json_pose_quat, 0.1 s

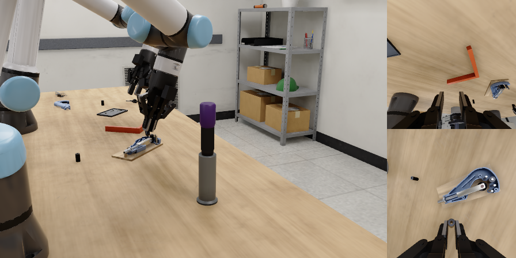R 438 -40 866, -34 -1 -94, 89 31 -33, 12. L 490 334 896, -49 -29 -82, 50 -87 1, 28. Camera 148 -1066 1163, 37 89 -29, 92 -38 0
{"right": {"position": [0.438, -0.040, 0.866], "rotation": [0.139, -0.579, -0.796, 0.106], "gripper": 0.012}, "left": {"position": [0.490, 0.334, 0.896], "rotation": [0.080, 0.922, 0.245, -0.289], "gripper": 0.028}}

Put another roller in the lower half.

{"right": {"position": [0.448, -0.027, 0.867], "rotation": [0.189, -0.547, -0.814, 0.055], "gripper": 0.000}}
